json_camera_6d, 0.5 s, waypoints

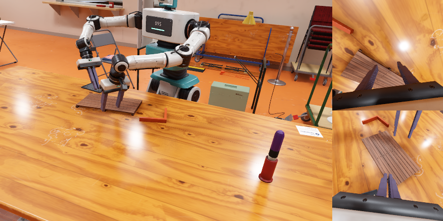R -394 -134 1369, 31 95 -1, -76 24 -61, 6. L -272 -20 1177, -31 69 66, -76 24 -60, 71. Base. Camera 570, 7 -89 -44
{"right": {"position": [-0.394, -0.134, 1.369], "rotation": [0.573, -0.194, -0.796, -0.758, 0.243, -0.605], "gripper": 0.006}, "left": {"position": [-0.272, -0.020, 1.177], "rotation": [0.573, 0.683, -0.453, -0.760, 0.237, -0.604], "gripper": 0.071}, "base": [0.000, 0.000, 0.000]}

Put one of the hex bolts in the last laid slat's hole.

{"right": {"position": [-0.331, -0.079, 1.241], "rotation": [0.303, -0.689, -0.658, -0.762, 0.240, -0.602], "gripper": 0.000}, "left": {"position": [-0.273, -0.020, 1.177], "rotation": [0.573, 0.683, -0.453, -0.761, 0.238, -0.604], "gripper": 0.071}, "base": [0.000, 0.000, 0.000]}
